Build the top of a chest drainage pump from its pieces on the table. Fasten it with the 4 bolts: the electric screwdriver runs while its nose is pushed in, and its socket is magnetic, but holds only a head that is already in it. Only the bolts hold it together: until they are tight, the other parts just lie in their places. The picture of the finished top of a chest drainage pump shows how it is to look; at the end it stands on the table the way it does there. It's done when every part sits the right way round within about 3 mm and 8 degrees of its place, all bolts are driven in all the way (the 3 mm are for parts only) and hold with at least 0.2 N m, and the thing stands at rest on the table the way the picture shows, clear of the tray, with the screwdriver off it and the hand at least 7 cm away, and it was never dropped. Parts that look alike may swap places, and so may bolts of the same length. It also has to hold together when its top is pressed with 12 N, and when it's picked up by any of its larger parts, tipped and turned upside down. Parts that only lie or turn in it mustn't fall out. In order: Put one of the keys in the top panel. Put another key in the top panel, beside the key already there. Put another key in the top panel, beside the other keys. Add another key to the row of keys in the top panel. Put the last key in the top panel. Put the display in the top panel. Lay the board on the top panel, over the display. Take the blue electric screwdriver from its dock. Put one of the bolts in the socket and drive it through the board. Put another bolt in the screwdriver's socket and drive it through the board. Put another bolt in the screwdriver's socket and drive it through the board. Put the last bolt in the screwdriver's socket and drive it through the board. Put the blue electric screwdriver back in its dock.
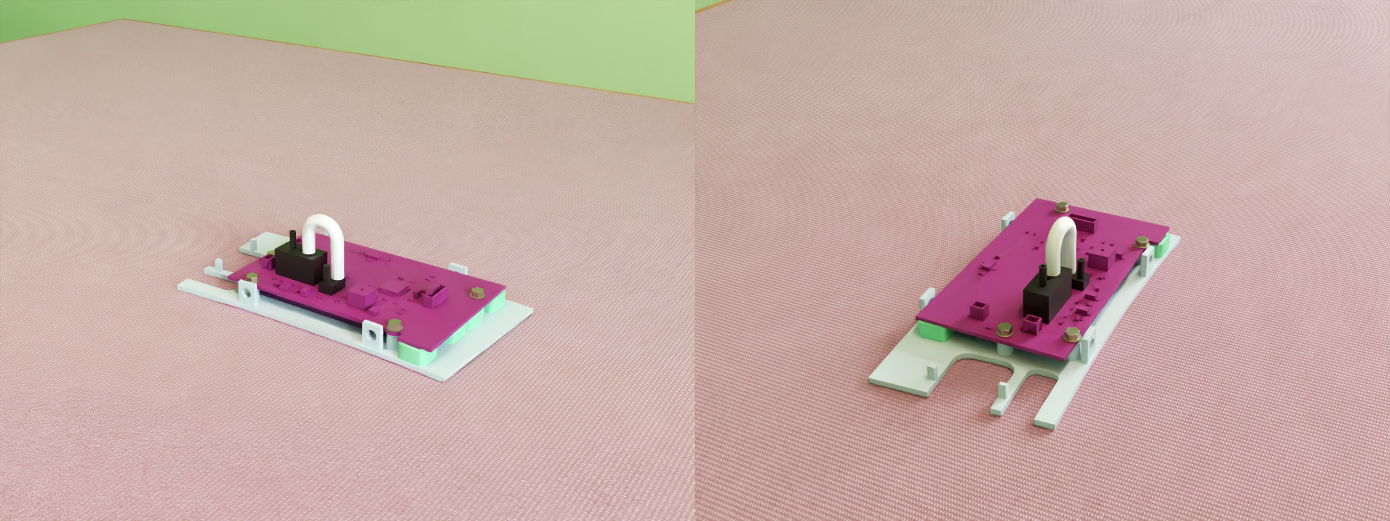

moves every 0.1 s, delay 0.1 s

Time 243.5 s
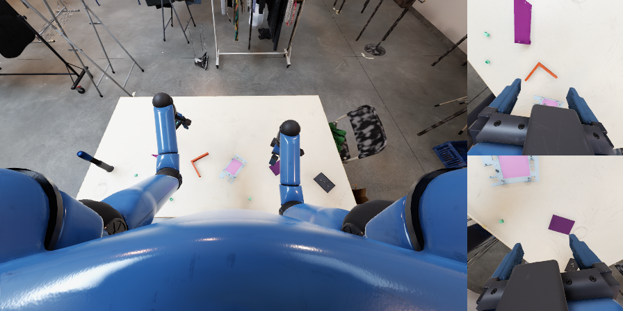C563 R556685341500600499549501587094e555651265 L428676368498600500550501587094e439639292 E500563

hold
hold
hold
hold
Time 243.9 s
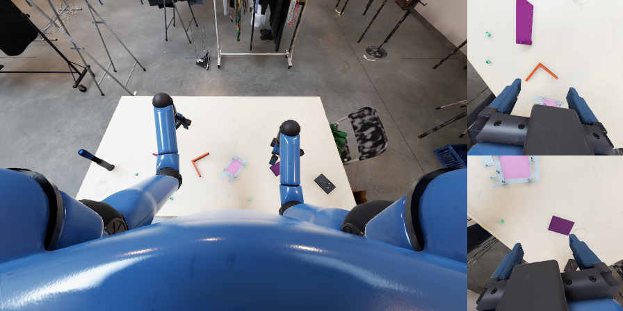C563 R556685341500600499549501587094e557651266 L429677368499600500550500587094e441640292 E500563

hold
hold
hold
hold
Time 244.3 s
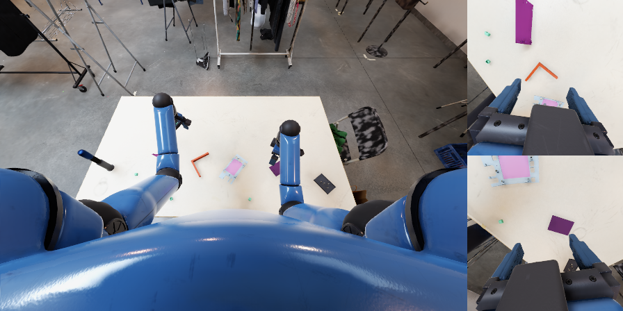C563 R556685341500600499549501587094e555651265 L429676368498600500550500587094e440639292 E500563

hold
hold
hold
R501502500 L501502500
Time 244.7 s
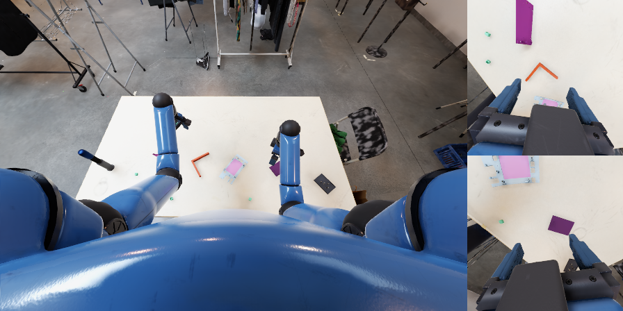C563 R556685341500600499549501587094e556651265 L429676368499600500550500587094e441640292 E500563

R500507500e500507500 L500507500e500507500
R500513500e500515500 L500513500e500515500
R500519500e500521501 L500518500e500521500
R500523500e500524500 L500523500e500524500
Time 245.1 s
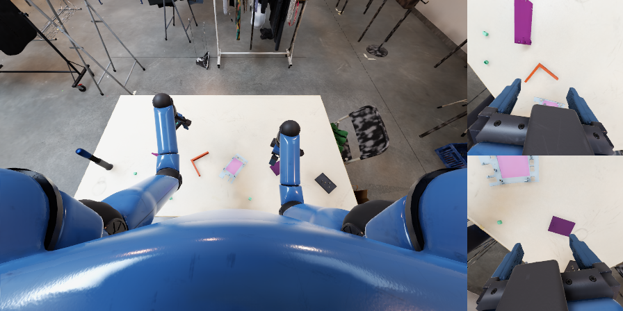C563 R556685341500600499549501587094e556651265 L429677368499600500550500587094e441640292 E500563

R500527500e500529500 L500528500e500529500
R500530500e500533501 L500531500e500533501
R500533500e500538501 L500532500e500537502
R500533499e500543502 L500532500e500542503
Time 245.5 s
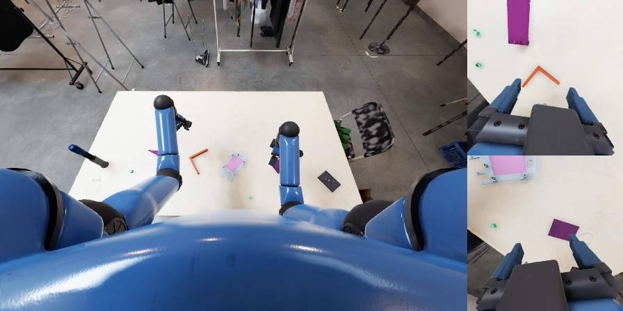C563 R556689341500600499549501587094e556651264 L429680368499600500550500587094e441640291 E500563

R500532499e500547503 L500532500e499545504
R500530499e500550505 L500530500e499548505
R500527500e500551506 L500527500e499548506
R500522500e500550507 L500522500e499547507
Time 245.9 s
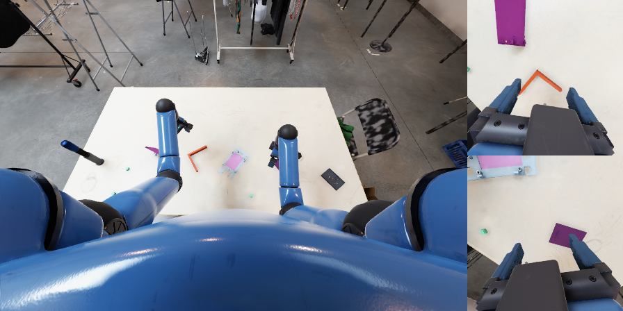C563 R556692341500600499549501587094e556651263 L429684368499600501550500587094e441641290 E500563

R500517500e500546507 L500517500e499543508
R500511500e500540507 L500511500e499536508
R500505500e500531506 Le499528507
Re500521505 Le499518506
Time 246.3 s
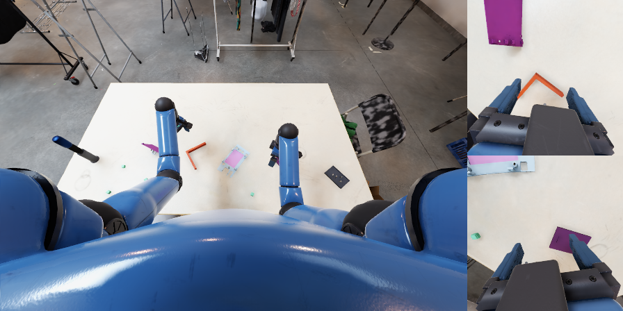C563 R556688341500600499549501587094e556651264 L429679368499600501550500587094e441640291 E500563

hold
L500500500
hold
hold
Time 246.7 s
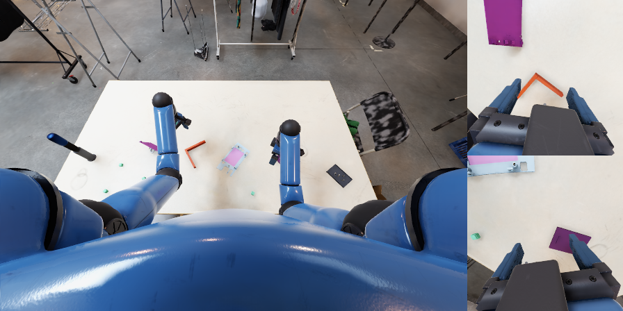C563 R556685341500600499549501587094e556651265 L429676368499600500550500587094e441640292 E500563

hold
hold
hold
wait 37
R498500496
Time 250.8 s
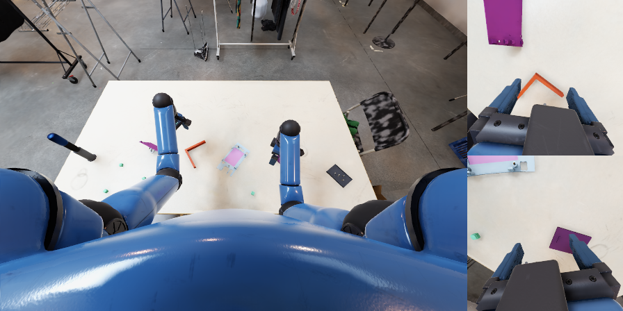C563 R556685341500600499549501587094e556651265 L429677368499600500550500587094e441640292 E500563

R495501492500500500460
R490503484500500500460
R483504474500500500460
R478505467500500500460
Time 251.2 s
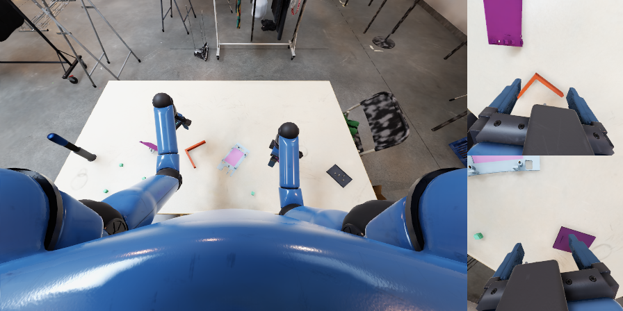C563 R553686336500600499549501587077e555652258 L429677368499600500550500587094e441640292 E500563

R476507463500500500460
R474508461500500500472
R474508461
R474509461499499501500
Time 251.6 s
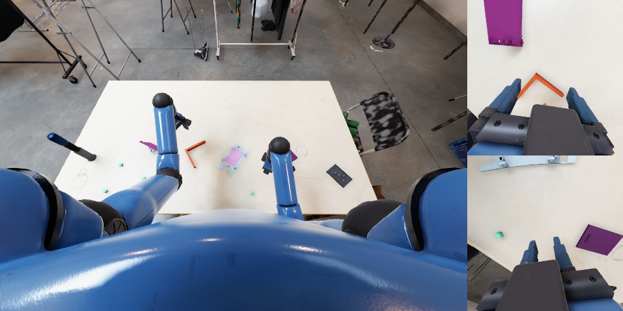C563 R542689319501600499549500587027e557652242 L429677368499600500550500587094e441640292 E500563

R475510461
R477509464
R478507468
R482505475
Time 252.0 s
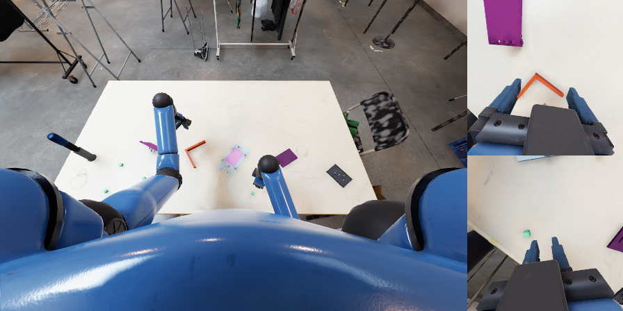C563 R531693303501600499548501588027e563651230 L429676368499600500550500587094e441640292 E500563

R488504484
R494502492
hold
R499500500
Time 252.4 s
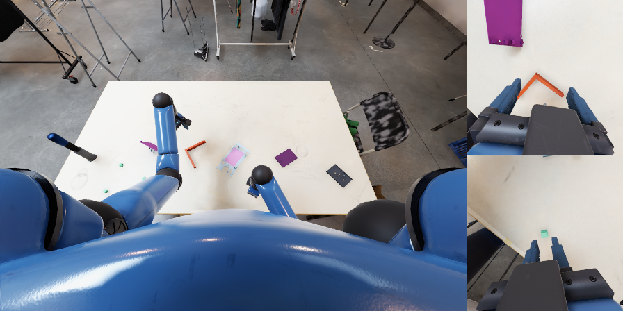C563 R527694296500600499548501588027e566650228 L429676368499600500550500587094e441640292 E500563

hold
hold
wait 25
R500502500
R500509500500499500500
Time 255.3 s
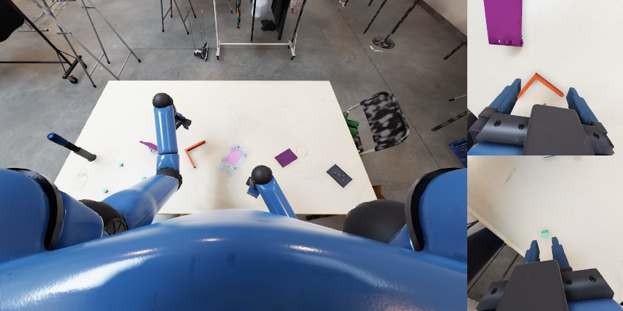C563 R527695296500600499548501588027e566650229 L429677368499600500550500587094e441640292 E500563

R500515500500498500500
R500519500500497500500
R500518499
R500514499501499500500
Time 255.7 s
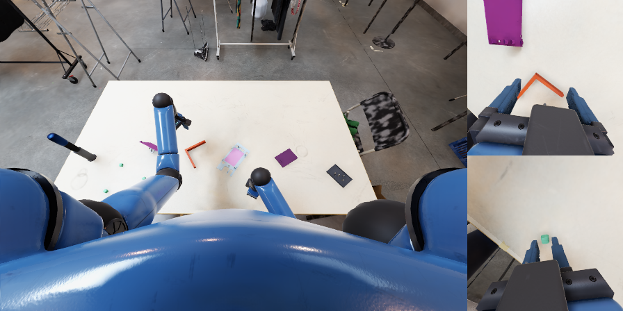C563 R527702296500600498545501589027e566650228 L429677368499600500550500587094e441640292 E500563

R500508500
R500503500
hold
R500500500500500500472
hold
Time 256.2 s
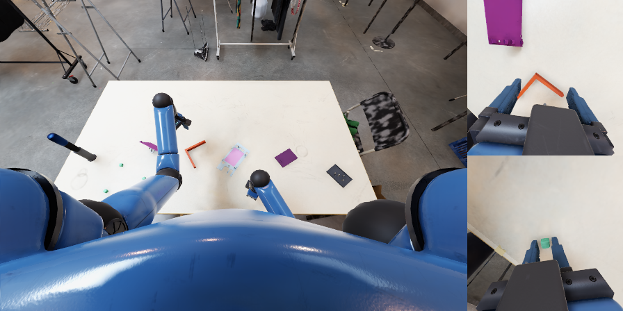C563 R527705296500600499545501589027e567650227 L429677368499600500550500587094e441640292 E500563

hold
R500499500
hold
hold
hold
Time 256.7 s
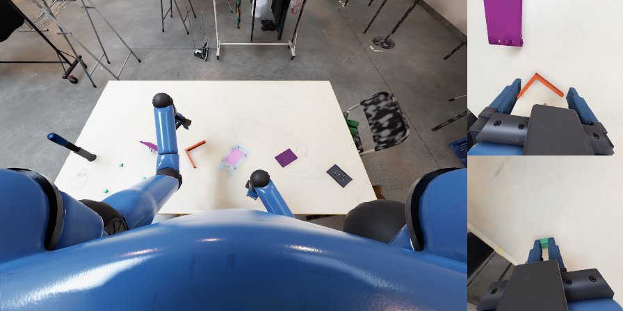C563 R527704296500600499545501589016e567650227 L429677368499600500550500587094e441640292 E500563

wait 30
R500498500 L502500500500502499500
R500495500 L505500499501504496500
R499489500499501501500 L512500497502509492500
R498484501498502502500 L519501495503514487500
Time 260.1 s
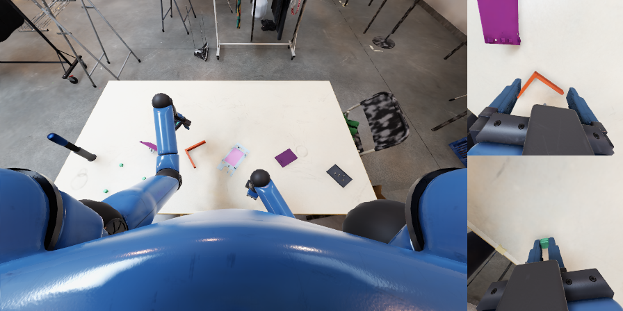C563 R527702296500600499545502589016e566650228 L432677367505600502556496583094e440640291 E500563

R495482504496503506500 L526502493504518483460
R492482508493506511500 L530502490505520481460
R490484512490509516500 L533502487505520479460
R487488515487512519500 L534501486505519477500
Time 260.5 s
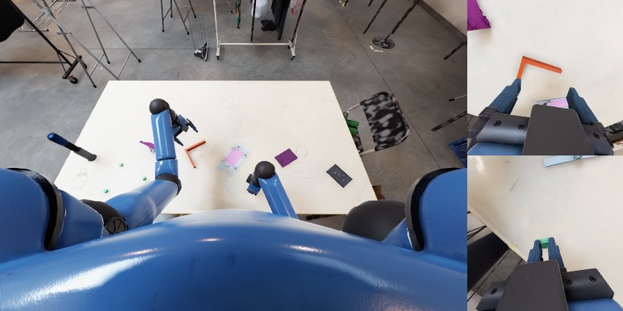C563 R523694300483598489552518584016e561651232 L445678363534594503573472562090e440643286 E500563

R486489516486513521500 L535500483505518476460
R486488516487514522500 L535498479505518476460
R486487515488515522500 L535498476506517475467
R487486516488515521500 L535498474506515474500
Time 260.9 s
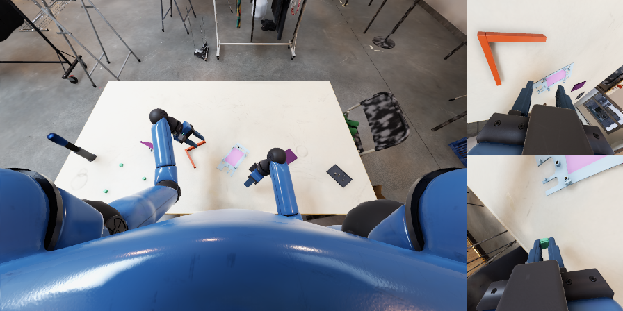C563 R516688308445580477556556561016e556652241 L462677353569572496568436535028e440645280 E500563

R487486517488515522500 L533497472506514473500
R488486517488515522500 L531497471507513473500
R489486518488515522500 L531497471508511473500
R489486518489515522500 L531497472509508473500
